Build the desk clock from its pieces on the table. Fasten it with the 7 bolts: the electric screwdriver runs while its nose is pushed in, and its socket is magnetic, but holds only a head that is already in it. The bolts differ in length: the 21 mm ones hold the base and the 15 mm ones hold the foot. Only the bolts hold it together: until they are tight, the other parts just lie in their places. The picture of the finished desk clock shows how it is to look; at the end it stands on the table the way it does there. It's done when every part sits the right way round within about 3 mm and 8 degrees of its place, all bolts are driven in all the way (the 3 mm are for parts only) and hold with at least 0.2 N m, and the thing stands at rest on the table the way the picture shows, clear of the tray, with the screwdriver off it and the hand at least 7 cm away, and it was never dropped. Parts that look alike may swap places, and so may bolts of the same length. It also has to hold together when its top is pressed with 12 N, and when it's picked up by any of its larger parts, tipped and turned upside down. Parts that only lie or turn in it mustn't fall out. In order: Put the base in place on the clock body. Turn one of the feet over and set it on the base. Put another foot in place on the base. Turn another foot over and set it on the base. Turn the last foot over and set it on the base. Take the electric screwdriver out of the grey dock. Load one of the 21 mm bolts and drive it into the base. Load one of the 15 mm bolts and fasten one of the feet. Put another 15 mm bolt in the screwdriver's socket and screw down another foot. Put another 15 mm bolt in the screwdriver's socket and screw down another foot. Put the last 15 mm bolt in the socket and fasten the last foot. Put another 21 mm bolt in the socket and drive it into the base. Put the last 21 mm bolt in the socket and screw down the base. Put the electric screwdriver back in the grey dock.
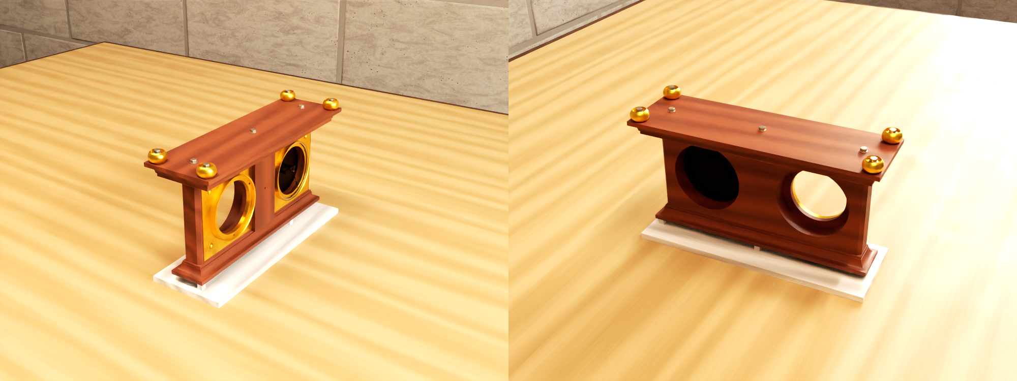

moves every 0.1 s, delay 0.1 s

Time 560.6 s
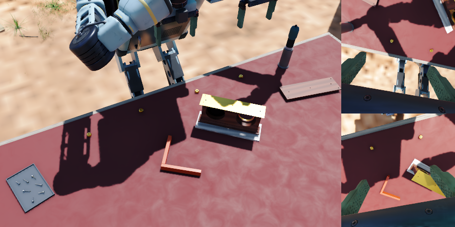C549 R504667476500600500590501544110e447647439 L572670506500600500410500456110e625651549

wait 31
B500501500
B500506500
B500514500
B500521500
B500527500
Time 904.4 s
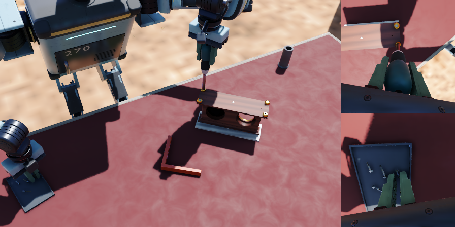C549 R391742393500600500564500577008e319682419 L528678463500600499417501555034e560658524

R501503500
R500500500
hold
R501500500
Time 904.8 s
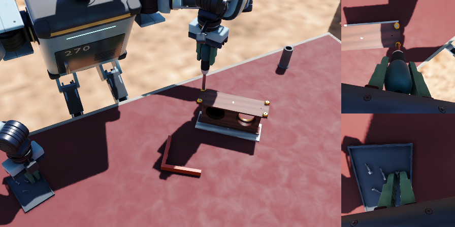C549 R391742393500600500563500577008e319683419 L528678463501600499417501555034e560658524

hold
hold
hold
R500500500500500500491
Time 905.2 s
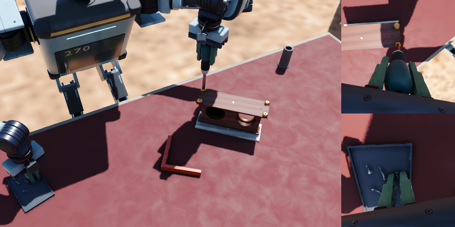C549 R391742393500600500563500577008e319683419 L528678463500600499417501555034e560658524

L500505500
hold
hold
hold
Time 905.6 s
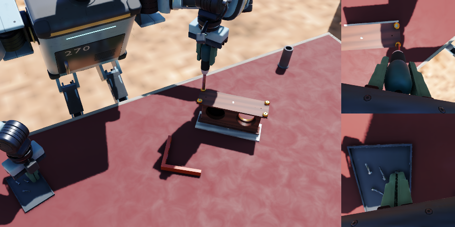C549 R391742393500600500563500577002e319683419 L528678463501600499417501555034e560658524

hold
hold
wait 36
L500503499501497500500
L501501499501495500500e500496502
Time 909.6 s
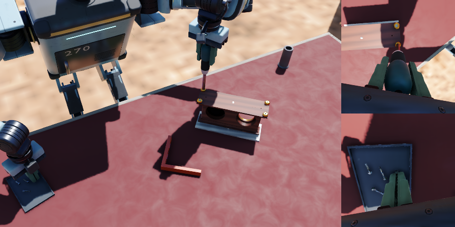C549 R391742393500600500563500577002e319683419 L528678463501600499417501555034e560658524

R500495499 L501497500500496500500
R501489500500501500500 L500492500e499490503
R506481502501504498500 L500484500e498482502
R513477504503508495500 L499472498500500500500e495474500
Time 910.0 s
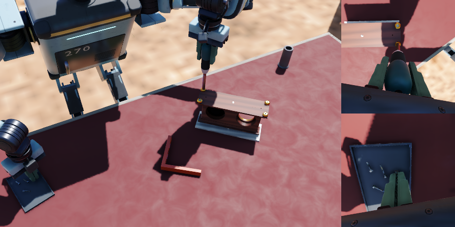C549 R391740393500600500564500577002e319683419 L528677463500600500414500551034e560655524

R524479506505514492500 L491470487e490466491
R533486510508518489500 L482474476e485468478
R539487509510521487500 L475480467499498500500
R541493511512521488500 L472493462500496500500e480478467
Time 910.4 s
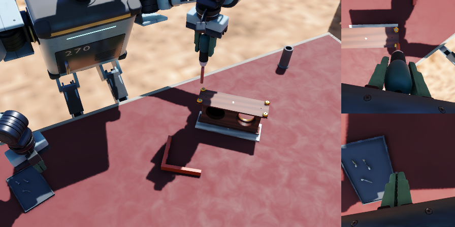C549 R401731396512599506577487563002e322681417 L524665457500600500414500551034e556642520

R542493512512521488500 L472499460500493500500
R542493511513521488500 L472501462499490500500e477486466
R542495511514521489500 L472505463499487500500
R542495511515520490500 L473507463499485500500
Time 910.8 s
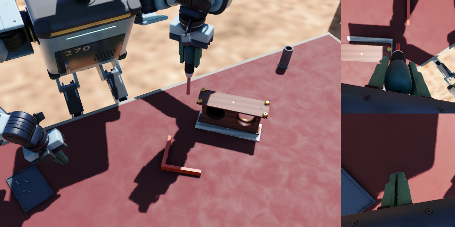C549 R419728401533593517588463531002e328685414 L512664441500600500409500542034e547635504

R542496512516519490500 L475510464500484500500
R542496511517518491500 L477512468500483500500
R542496511518517491500e519512496 L480517475499485500500e482501480
R542496511519516492500 L485520481499488500500
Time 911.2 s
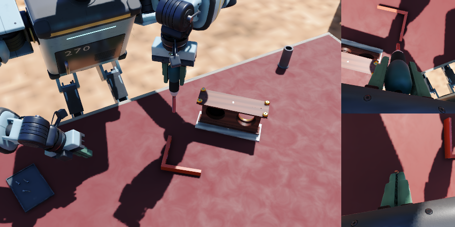C549 R438726406551582526585448493002e336691412 L501668425500600500402500519034e536634490

R541495511520516492500 L492520489499492500500
R541495511521515492500 L497520495
R541496511521514493500 L499515499
R541495511522513493500 L500509500
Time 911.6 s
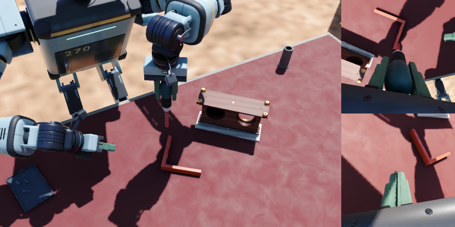C549 R457724411567565535573447457002e345698411 L497677419501600499400501507034e533637486

R540495510523512494500
R540495510524511494500 L500501501
R539495510524510494500
R538496510524509495500 L500499500
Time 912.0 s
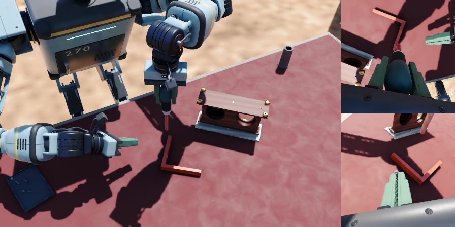C549 R475721416579545541559462428002e357706413 L497680419500600499400501507034e534638486

R535496509523507495500
R531496508521506495500
R524497506517504497500
R518498504514503498500
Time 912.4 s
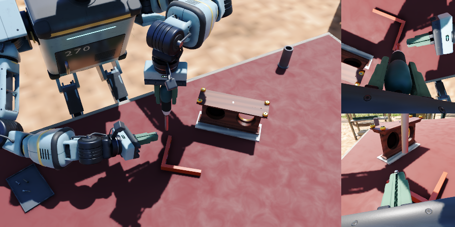C549 R490720420587524544548487413002e369715417 L497680419500600499400500507034e534638486

R512498503510502498500
R508499503506501498500
R504499501
hold
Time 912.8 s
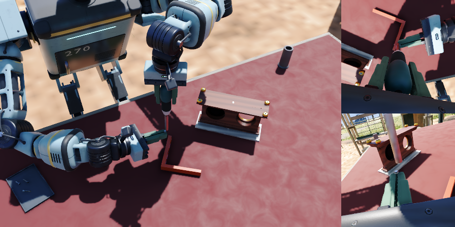C549 R496719421588514545545500411002e375718420 L497680419500600499400501507034e534638486

hold
hold
hold
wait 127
L499501502500505500500
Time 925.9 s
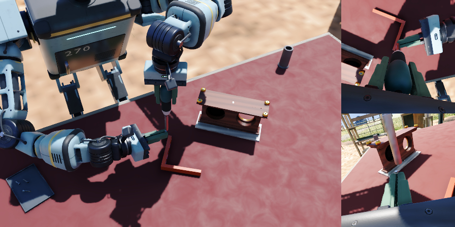C549 R497719421588514545545500411002e375718421 L497680419500600499400500507034e534638486

L498505504500512500500
L498508504500517500500
L498508502501518500500
L499506501501518500500
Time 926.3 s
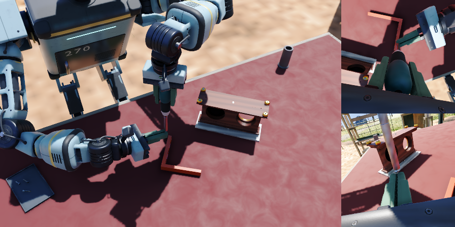C549 R497719421588514545545500411002e375718421 L496682421500600499403501526034e535640486

L499503502500518500500
L500501502500518500500
L500500502500517500500
L499501501500517500500
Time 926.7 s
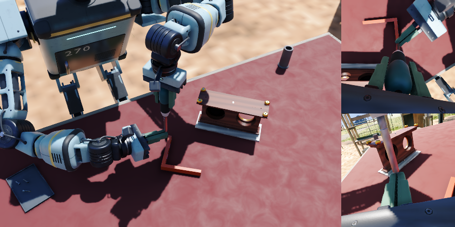C549 R497719422588514545545500411002e375718420 L496684421500600499414501551034e536642486

L498500499501518500500
L498500499501518500500
L500500499500518501500
L501500500500518501500
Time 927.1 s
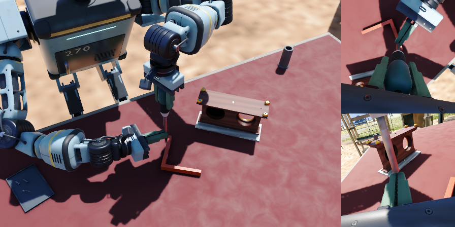C549 R496719421588514545545500411002e375718420 L495684421501600500431501572034e535643485

L502500500500517501500
L501500500500517500500
L501500500500518500500
L501500502499518500500
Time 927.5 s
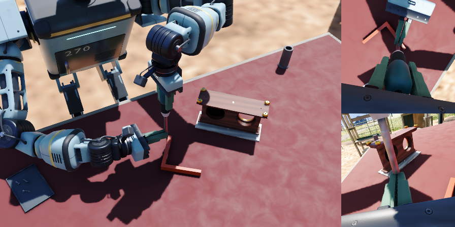C549 R497719421588514545545500411002e375718420 L496684421500600500453500588034e536645484

L501499503499518500500
L499499502500518499500
L498500500501517499500
L499501499501517500500
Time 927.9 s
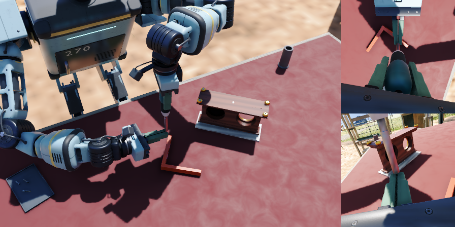C549 R497719422588514545545500411001e375718421 L496684422500600499479501598034e537647485

L499501500500518500500
R500499500 L499501500500518500500
L500500500500518500500
L500500500500517500500
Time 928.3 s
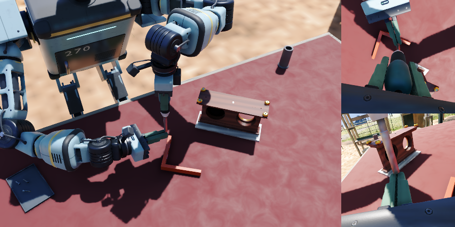C549 R497719421588514545545500411001e375718420 L496684421500600500506500600034e537648484

L501500500500517500500
L501500501500518500500
L501500500500518500500
L501500500500512500500
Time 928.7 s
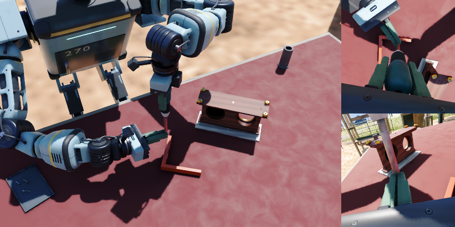C549 R497719421588514545545500411002e375718420 L496684421500600500533500594034e537649484

hold
hold
hold
Le493548484
Re499497498
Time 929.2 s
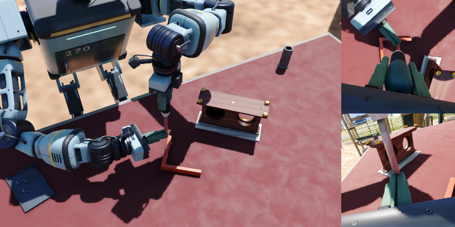C549 R497719421588514545545500411001e375718420 L496684421500600500540500592034e537650484

R500500500501500500500 Le496524494
L501497501499500500500
hold
hold
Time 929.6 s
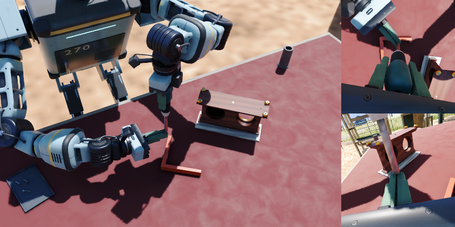C549 R497719422588514545545500411001e375717420 L496684422500600500540500592034e535662480

hold
hold
hold
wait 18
R500500500500500500514
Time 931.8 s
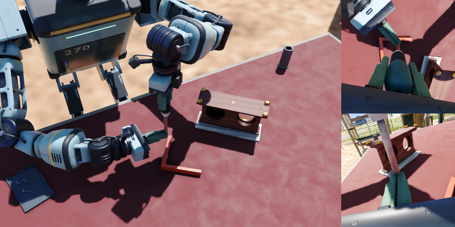C549 R497719421588514545545500411001e375717420 L496684422500600500540500592034e535662480

R500500500500500500512
hold
hold
R497499499 L500496500
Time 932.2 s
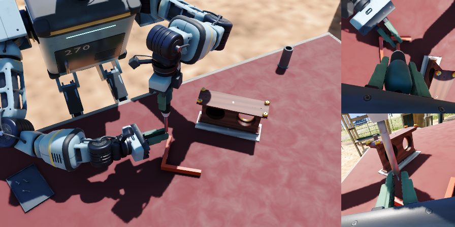C549 R497719421588514545545500411013e375717420 L496684422500600500540500592034e535662480

R493499497 L500492500
R485498493500500501496 L502486500500497500500e501487502
R476498490500500502500 L507481501500491500500
R466498486501500505500 L515479503499484500500e506479509
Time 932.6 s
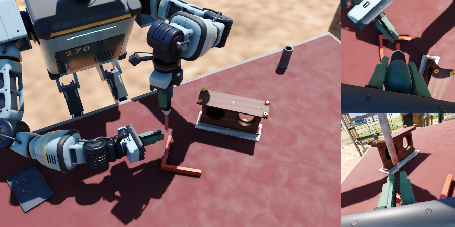C549 R492718419588515545545501411008e372717419 L497681422500600500537500593034e535660480

R458498484501501508500e464484494 L522480503499478500500e511473516
R453501484502501511500 L527485503500474500500e512471520
R452505485502502513500 L531488504500473501500e511473521
R452500483502502514500 L532485504499473500500e510471523
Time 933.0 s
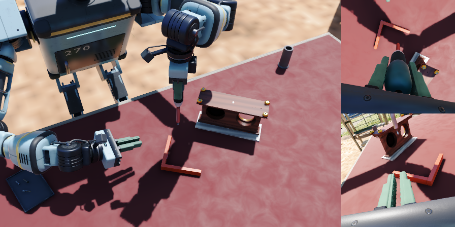C549 R473718412586526543543509410008e356712416 L507673423500600500503500600034e539649486

R451503486502502515500 L533489505500473500500e508475521
R451501486502503515500 L534488504500473500500e507481518
R451504487502504516500 L537491504500474501500
R451503485501504517500 L537491504500475500500
